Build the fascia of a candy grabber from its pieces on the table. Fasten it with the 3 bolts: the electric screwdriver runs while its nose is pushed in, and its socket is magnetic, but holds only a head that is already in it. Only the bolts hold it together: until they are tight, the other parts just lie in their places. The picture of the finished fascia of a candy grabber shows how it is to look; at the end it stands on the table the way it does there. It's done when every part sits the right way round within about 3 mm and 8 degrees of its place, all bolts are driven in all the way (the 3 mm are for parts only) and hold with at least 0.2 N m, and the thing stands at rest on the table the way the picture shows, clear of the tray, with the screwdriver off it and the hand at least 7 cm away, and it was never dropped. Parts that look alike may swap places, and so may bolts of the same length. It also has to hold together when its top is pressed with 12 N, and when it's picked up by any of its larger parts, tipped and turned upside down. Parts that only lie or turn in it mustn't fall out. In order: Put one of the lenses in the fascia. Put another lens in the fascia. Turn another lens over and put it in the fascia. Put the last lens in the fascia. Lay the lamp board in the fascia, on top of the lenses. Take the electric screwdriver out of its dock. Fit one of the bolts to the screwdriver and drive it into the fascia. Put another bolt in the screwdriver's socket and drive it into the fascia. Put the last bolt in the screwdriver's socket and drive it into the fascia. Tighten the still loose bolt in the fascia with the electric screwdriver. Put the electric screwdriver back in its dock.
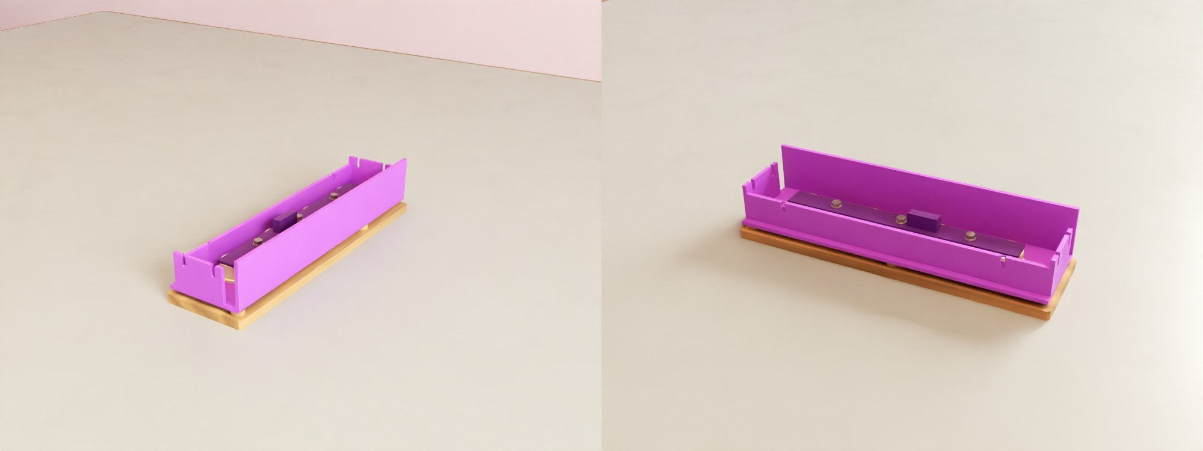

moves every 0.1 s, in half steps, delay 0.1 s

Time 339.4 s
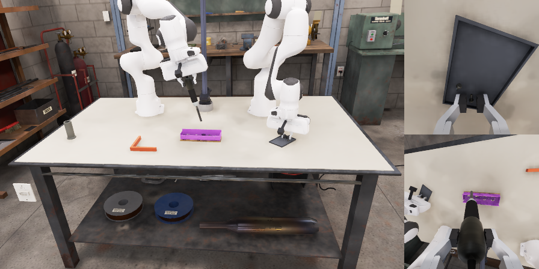C526 R480596568523597496405524519035e415511671 L595672576500600500417500555014e598523624

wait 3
L500500498500500500497
hold
L500500500
L500500502500500500497
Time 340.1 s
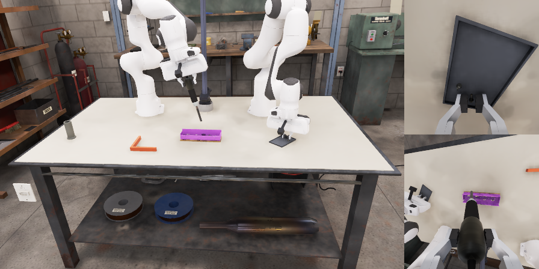C526 R480596568523597496405524519035e415511671 L595672576500600500417500555007e599523624

hold
L500500500500500500497
hold
hold
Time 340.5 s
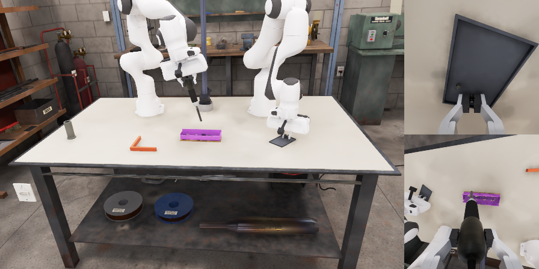C526 R480596568523597496405524519035e415511671 L595672576500600500417500555006e599523624

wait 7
L500498500
L500494500
L499492502
L497492505
L498494507
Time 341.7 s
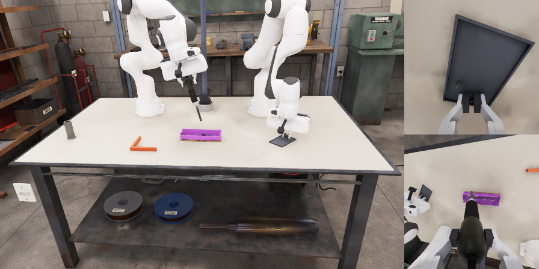C526 R480596568523597496405524519035e415511671 L595670577500600500417500555006e598522626

L500496506
L499500504
L500504500
L500508500
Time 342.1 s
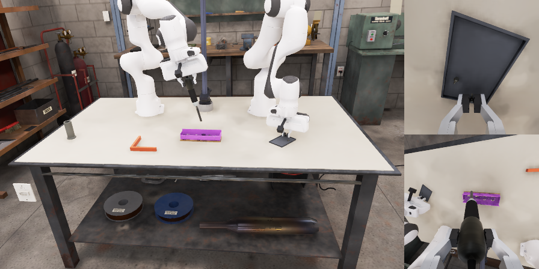C526 R480596568523597496405524519035e415511671 L595671577500600500417500555006e598522626

L500508498
hold
L500502498
L500502500
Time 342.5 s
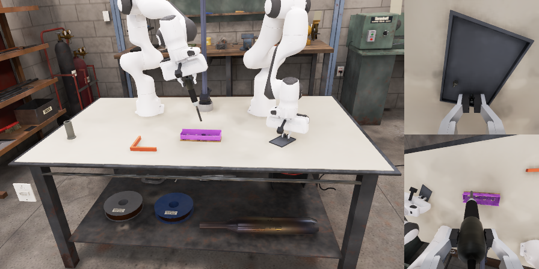C526 R480596568523597496405524519035e415511671 L595671577500600500417500555006e598522625

L500502500500500500507
hold
L500500500
hold
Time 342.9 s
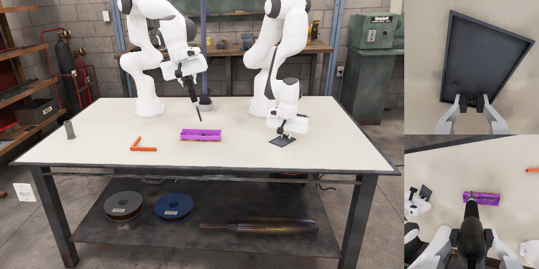C526 R480596568523597496405524519035e415511671 L595672577500600500417500555013e598523624

hold
L500496500
L500492500
L497486497
L496480493500500500497
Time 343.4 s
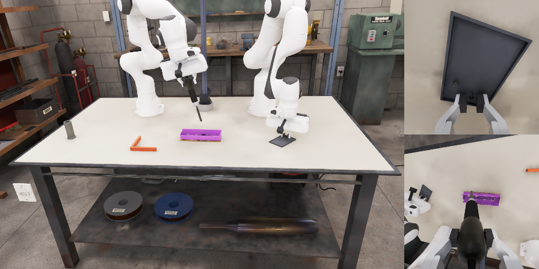C526 R480596568523597496405524519035e415511671 L594670577500600500417500555013e598522626

L494480491500500500506
L496486493
L495492495
hold
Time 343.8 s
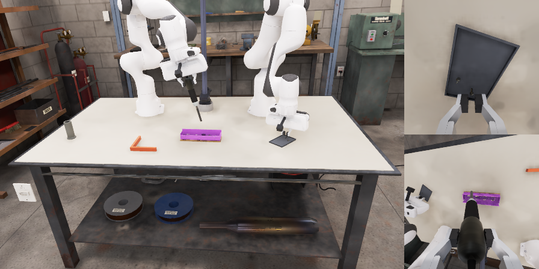C526 R480596568523597496405524519035e415511671 L594667575500600500417500555009e598520629

hold
hold
L500500500
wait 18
L500502500
L500508500
L500514500
L500516500
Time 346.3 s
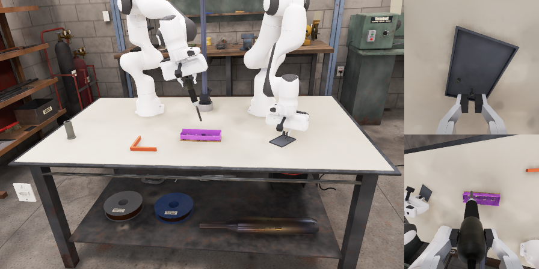C526 R480596568523597496405524519035e415511671 L594668575500600500417500555009e598521627

L500514500
L500510498
L500508498
L500506500
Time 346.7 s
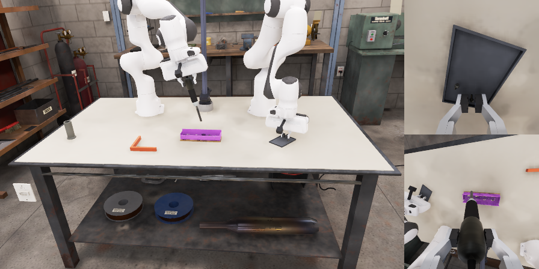C526 R480596568523597496405524519035e415511671 L593671575500600500417500555009e598522625

L500504502
L500504500
L500504500
L500504500
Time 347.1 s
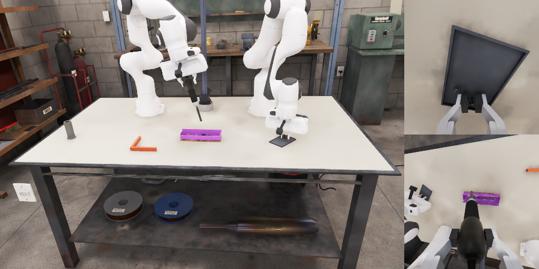C526 R480596568523597496405524519035e415511671 L594672575500600500417500555009e598523624

hold
hold
L500500500
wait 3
L500500500500500500497
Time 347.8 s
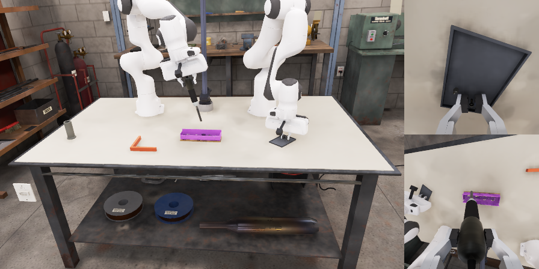C526 R480596568523597496405524519035e415511671 L593672575500600500417500555009e598523623

hold
hold
L500500500500500500497
hold
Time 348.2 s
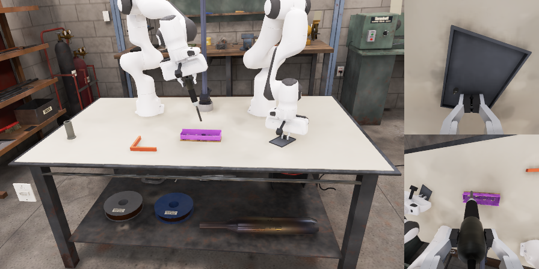C526 R480596568523597496405524519035e415511671 L593672575500600500417500555002e598523623

hold
L500500500500500500507
hold
hold
hold
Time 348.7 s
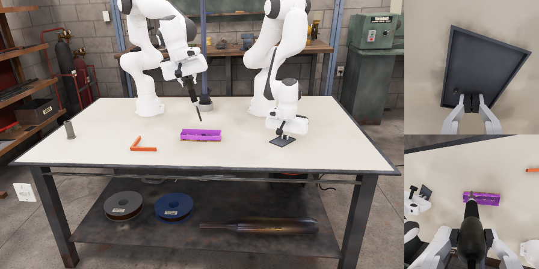C526 R480596568523597496405524519035e415511671 L593672575500600500417500555002e598523623

hold
hold
L500500500500500500507
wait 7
L500498500500500500490
L500490502
L500478502
L496464501502498501500
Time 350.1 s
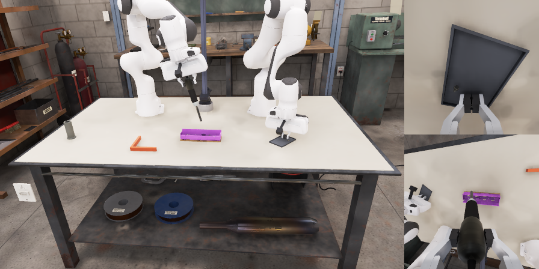C526 R480596568523597496405524519035e415511671 L593670576500600500417500555002e598522626

L488454503505494505500
L478448512510490506500
L467446518515484509500
L454446524519478512500
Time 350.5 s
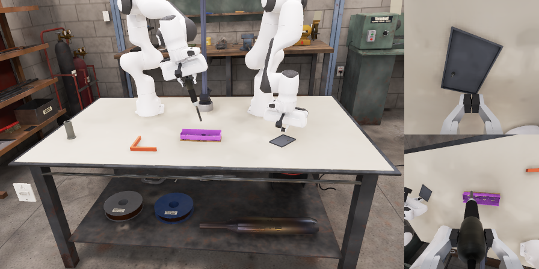C526 R480596568523597496405524519035e415511671 L589659578496600506413493548002e594515638

L441450529525474516500
L429454530529470517500
L420456528532466519500
R500498500 L414460528534464520500
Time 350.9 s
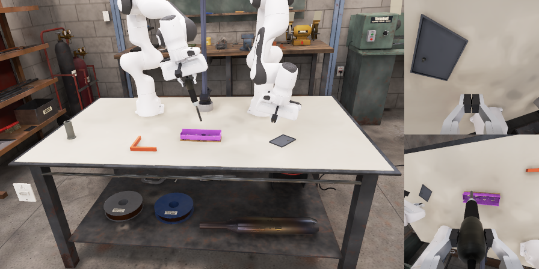C526 R480596568523597496405524519035e415511671 L575650584480595522406475524002e582511648

L411462522536462522500
L408464519538462521500
L406464511538460521500
L404466505539458523500
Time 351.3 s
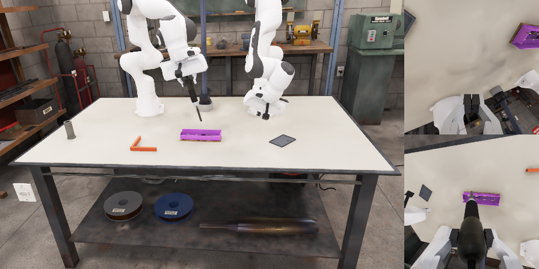C526 R480596568523597496405524519035e415511671 L553641589456581538410459483002e579510649

L405470499541458523500
L405472491541458523500
L405476484540456521500
L408482478542456520500e540520447
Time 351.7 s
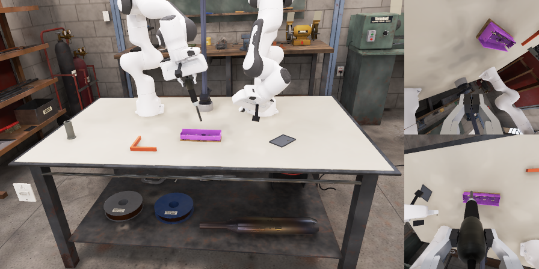C526 R480596568523597496405524519035e415511671 L533635587432561542428458444002e583512642

L413490472542456520500
L419500463542456518500
L421510458541456516500
L426522452541456515500
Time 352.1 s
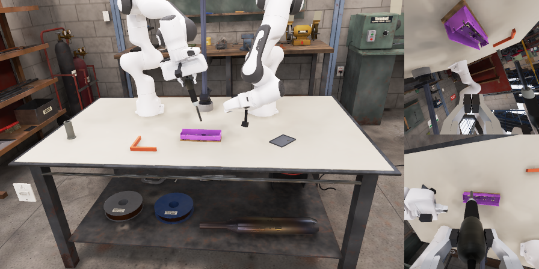C526 R480596568523597496405524519035e415511671 L515635579414539533455473415002e592519628

L432530451540458513500
L440540449536462512500
L445544452532466511500
L448544464524474506500
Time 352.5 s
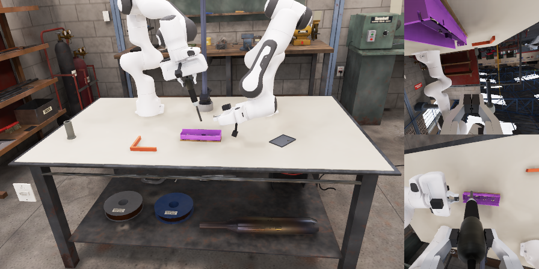C526 R480596568523597496405524519035e415511671 L503642570405526519478492403002e598533612

L451538477517482504500
L456524490511488501500
L464514497
L474506502
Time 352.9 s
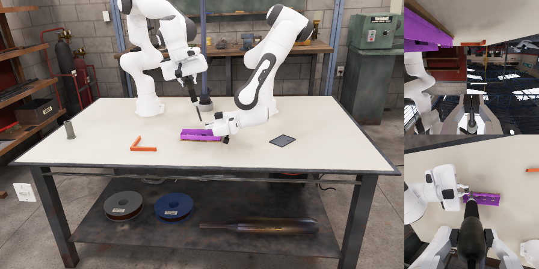C526 R480596568523597496405524519035e415511671 L493647567403522512487500401002e596540605

R500498500 L484504504e499508494
L494502501
hold
hold
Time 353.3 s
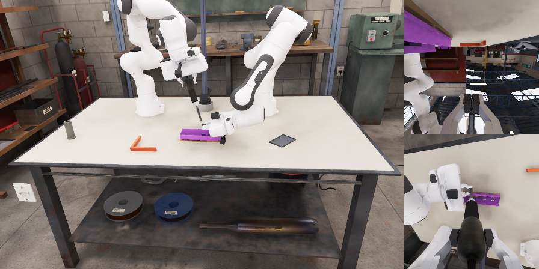C526 R480596568523597496405524519035e415511671 L492647567403523512487500401002e596542604

L500500500
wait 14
R500500500
R500504500
R500510500
R500512500
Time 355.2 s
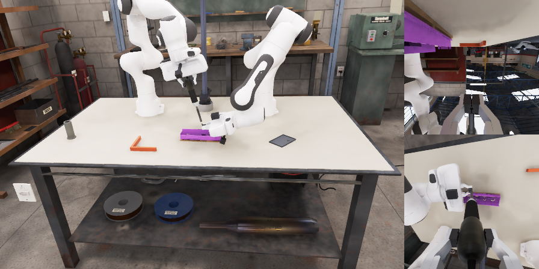C526 R480597568523597496405524519035e415511671 L491647567403523512487500401002e596542604

R500512500
R500508500
R500504500
R502502500
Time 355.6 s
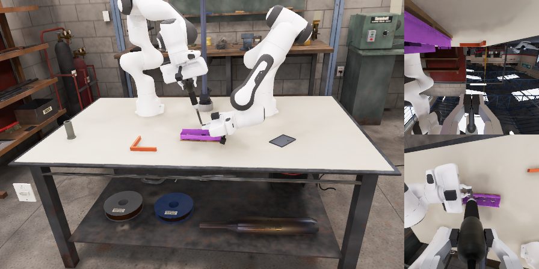C526 R480599568523597496405524519035e415511670 L491647567403523512487500401002e596542604

hold
R502502500
R502502501
R504500501
R508500500500498502500
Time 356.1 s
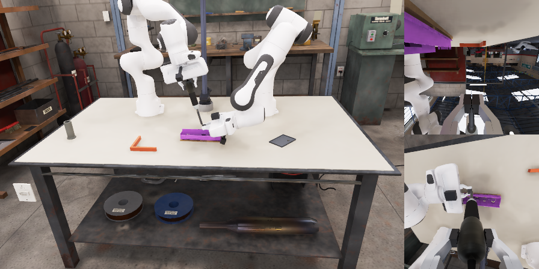C526 R481599568524597495405524519035e415512670 L492647567403523512487500401002e596542604

R514498497502498508500
R524498496503500514500
R533496494503500520500
R537498493503500522500
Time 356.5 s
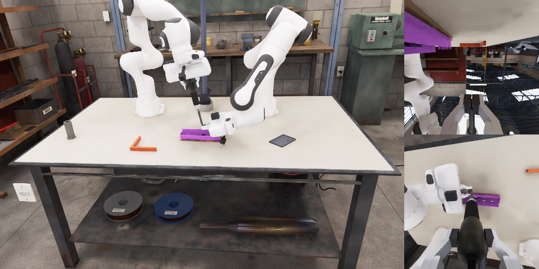C526 R484599567515599497403516519035e418513666 L491647567403523512487500401002e596542604

R535500493503500520500
R528504495502500516500 L500498500
R518508498500500508500
R508510498499500502500
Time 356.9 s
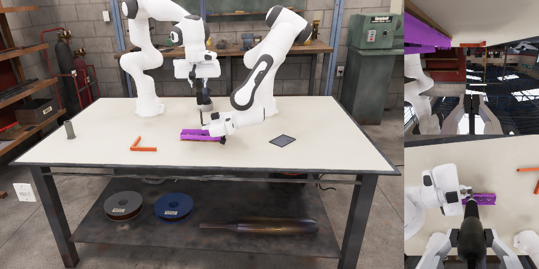C526 R491598566500600500402500519035e423516660 L491647567403523512487500401002e596542604

R501512498
R496512499499498496500
R486510501498500490500
R478508503497500486500
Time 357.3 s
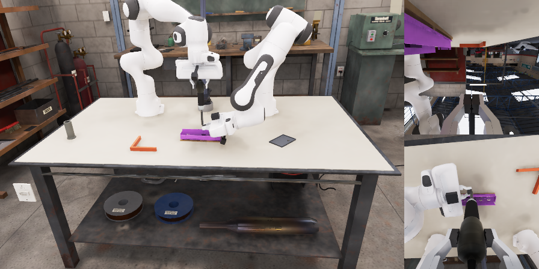C526 R491600566501600500402501518035e422516661 L492647567403523512487500401002e596542604

R474508504496500483500
R474504502498502484500
R480500503499502488500
R490500502499500494500
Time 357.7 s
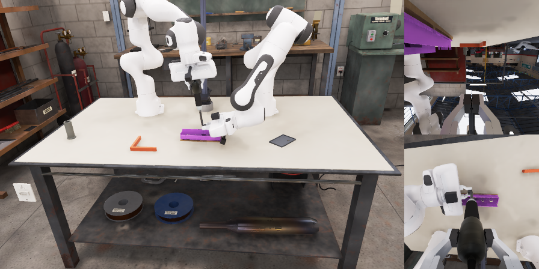C526 R486600567513599498403513519035e418514665 L491647567403523512487500401002e596542604

R496498501
hold
hold
R500500500
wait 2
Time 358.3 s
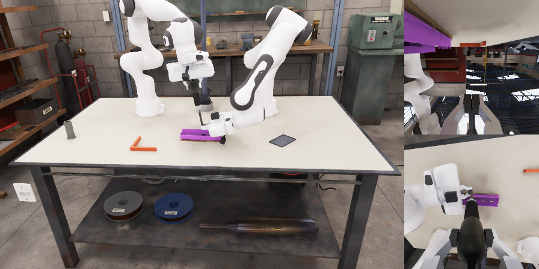C526 R485599567514599498403514519035e418513666 L491647567403523512487500401002e596541604

hold
hold
hold
L500500500500500500516
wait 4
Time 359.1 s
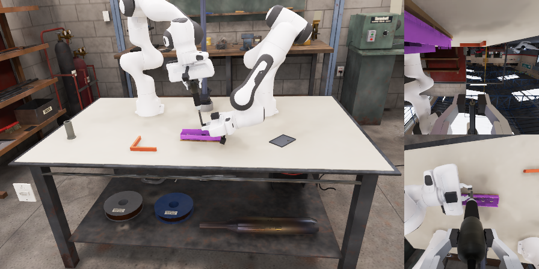C526 R485600567514599498403514519035e418513666 L491647567403523513487500401018e596541604

L508500498
L520500497
L538500495
L550500494
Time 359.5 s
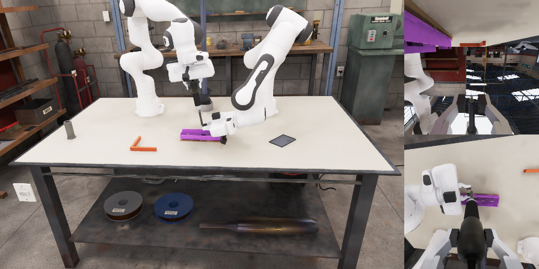C526 R485600567514599498403514519035e418513666 L496647567403523512487500401018e597540605

L550500494
L538500497
L522500497
R500498500
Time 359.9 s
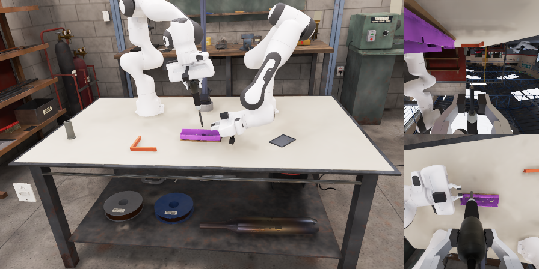C526 R485600567514599497403514519035e418513666 L504647566403523512487500401018e600538607

hold
L500500500
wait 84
R499500502 L504502501
R494502510 L513504503497502497500
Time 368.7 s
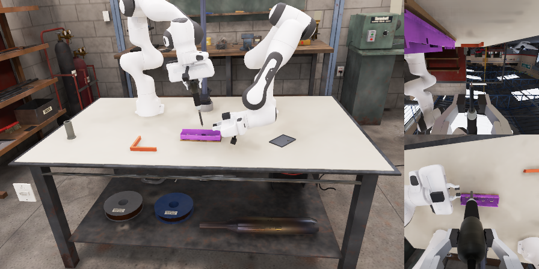C526 R485600567514599497403514519035e418513666 L504647565403523512487500401018e600539607

R484506520500500498500 L527508508491506490496
R474512535499500496500 L543514516485512481500
R463520550499500496500 L562524524479518474500
R451528568499500496500 L576530524473522466507
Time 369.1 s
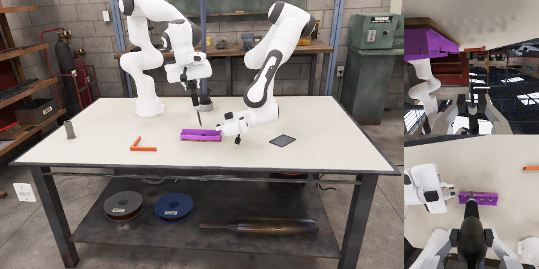C526 R481602573516599497403516518035e415511672 L511649568407533516481493402014e599533612

R446536571499500496500 L586534524469526460500
R450540564499500496500 L594532520469526458500
R461542549500500498500 L599530517468526456500
R473538533 L601524510470526456500
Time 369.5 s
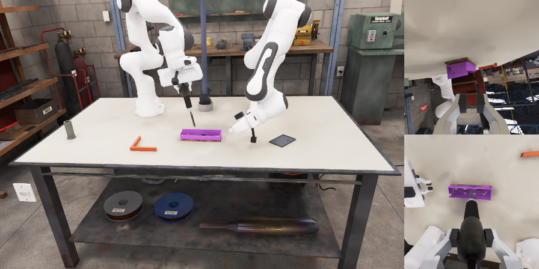C526 R471610587520598495404520518035e410509683 L530656572423561521460480410014e594525620

R484534518 L604520505473526457500
R494526508 L605516501475524459500
R498518500 L605512499478522460500
L606506496478522460500
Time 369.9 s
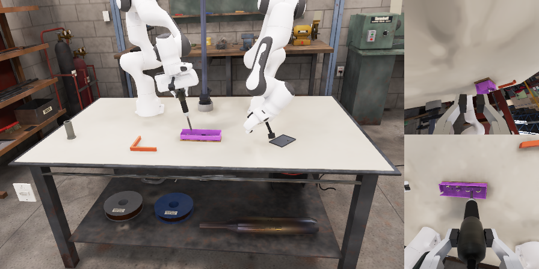C526 R468618590519598495404520518035e411509682 L555661573452586517436479426014e590520627

R500500500500500498500 L610500493478522460500
L607494490480520462500
L605490490482520461500
L601488491483520463500
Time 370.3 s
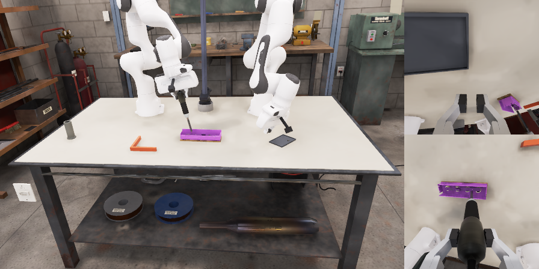C526 R468618590520598495404521518035e411509682 L578660571479597509421489440014e588517633

L590492490484516469500
L570508493487512474500
L546522495491508482500
L524532498496504491500
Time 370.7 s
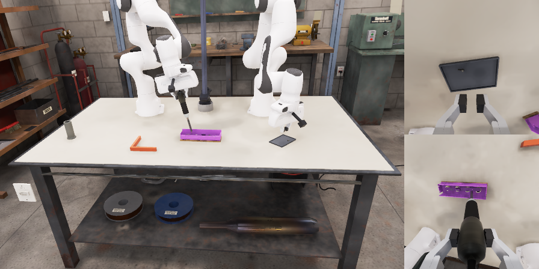C526 R468618590520598495404521518035e411509682 L593660570497600502415498448014e589517632

L510534498497502495500
L503528497
L501518498
L502508500500500500500
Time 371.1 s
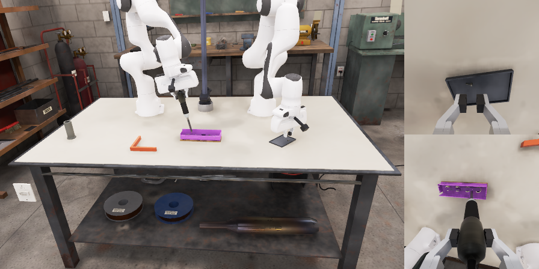C526 R468618590520598495404521518035e411509682 L595666569500600500414500449014e590520626

hold
hold
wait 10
R500502498
R499506496
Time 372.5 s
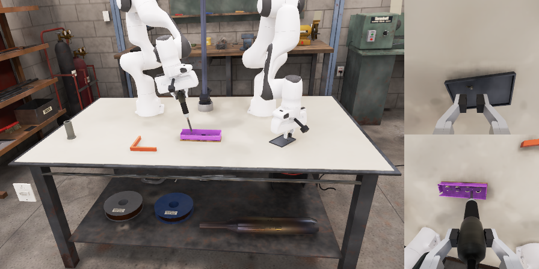C526 R468618590520598495404521518035e411509682 L595667569500600500414500449014e590520626

R499508496
R499508496
R500508498
hold
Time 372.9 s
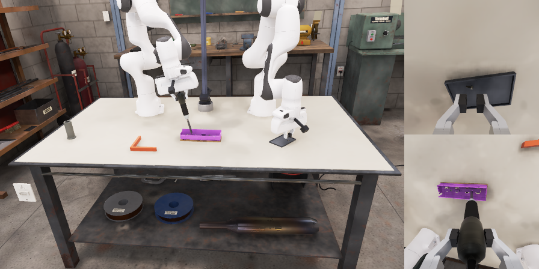C526 R468620589520598495404521518035e412509680 L595667569500600500414500449014e590520626

R502500500
R502500500
hold
R498502500
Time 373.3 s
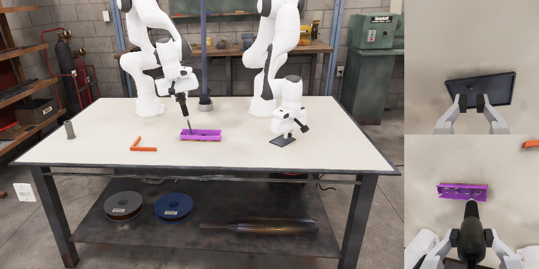C526 R468621589520598495404521518035e412509680 L595667569500600500414500449014e590520626

hold
hold
R497502503
hold
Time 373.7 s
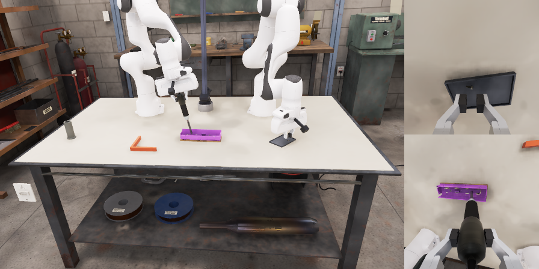C526 R467621589521598495404521518035e412509680 L595667569500600500414500449014e590520626

R496500501
hold
hold
R499498502
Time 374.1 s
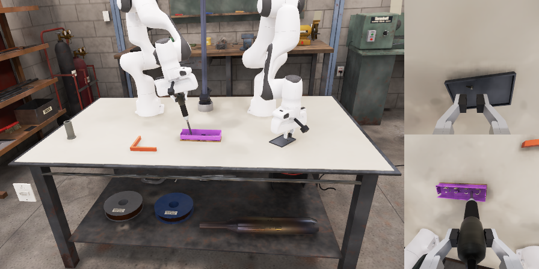C526 R467621589521598495404521518035e411509680 L595667569500600500414500449014e590520626

hold
R500500502
R502500501
hold
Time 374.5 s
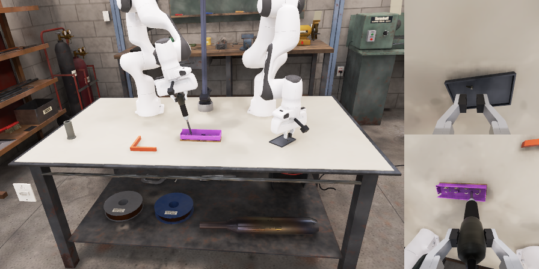C526 R467621590521598495404521518035e412509680 L595667569500600500414500449014e590520626

R502498501
hold
hold
hold
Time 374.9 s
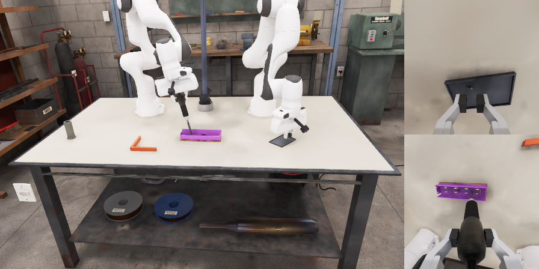C526 R467621590520598495404521518035e412509680 L595667569500600500414500449014e590520626

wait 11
R500500500
hold
R502502500
hold
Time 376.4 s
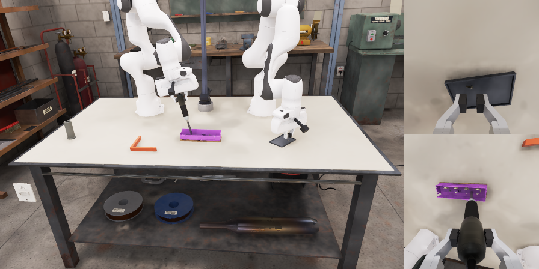C526 R467622590520598495404521518035e412509680 L595667569500600500414500449014e590520626

hold
R500500500
hold
R498502500
